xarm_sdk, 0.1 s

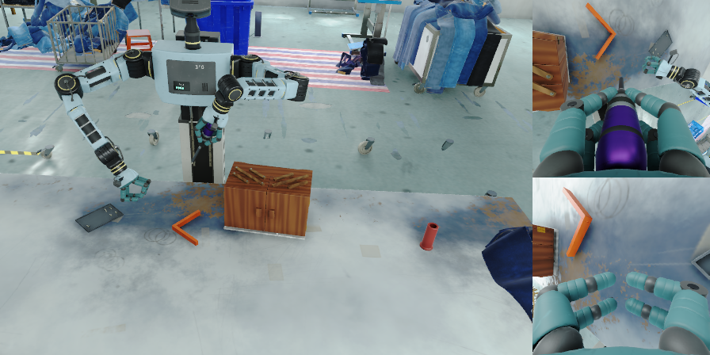R 449 -159 812, 21 57 -79, 10 -82 -57, 10, tips 19 -13 109, 19 13 109, -19 13 109, -19 -13 109. L 462 94 1103, -11 -42 -90, 2 -91 42, 9, tips 18 12 129, 19 -13 130, -19 -6 129, -19 6 130. Base. Camera 1777 289 1832, -83 2 -56, -1 100 5
right.set_servo_cartesian([449.0, -159.5, 811.6, -144.4, -13.4, -2.4])
right.set_gripper_position(79)
right.move_thumb(18.6, -13.4, 108.8)
right.move_index(18.6, 13.2, 108.8)
right.move_middle(-18.6, 12.7, 108.8)
right.move_ring(-18.6, -13.2, 109.1)
left.set_servo_cartesian([461.6, 94.1, 1103.3, 155.2, 6.2, -1.3])
left.set_gripper_position(67)
left.move_thumb(18.3, 12.3, 129.4)
left.move_index(18.6, -12.6, 129.9)
left.move_middle(-18.6, -6.2, 129.3)
left.move_ring(-18.6, 5.8, 129.7)
base.move(0.0, 0.0, 0.0)

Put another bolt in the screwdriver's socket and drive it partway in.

right.set_servo_cartesian([457.0, -185.2, 806.7, -147.3, 1.9, -26.0])
right.set_gripper_position(77)
right.move_thumb(18.6, -13.5, 108.7)
right.move_index(18.6, 13.3, 108.7)
right.move_middle(-18.6, 13.4, 108.6)
right.move_ring(-18.6, -13.3, 108.9)
left.set_servo_cartesian([463.7, 143.1, 1123.0, 160.9, 5.3, -0.7])
left.set_gripper_position(0)
left.move_thumb(16.0, -13.2, 113.5)
left.move_index(24.6, 28.4, 94.9)
left.move_middle(-10.6, 16.9, 114.2)
left.move_ring(-10.6, -20.3, 111.7)
